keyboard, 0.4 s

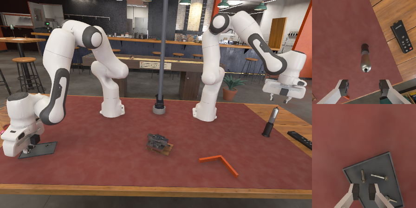R -591 564 633, -12 99 1, 5 0 100, 17. L 776 340 915, 0 100 1, 88 0 -48, 55. Camera 597, 3 41 91, 100 -6 0

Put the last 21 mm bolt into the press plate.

R> d1 f12
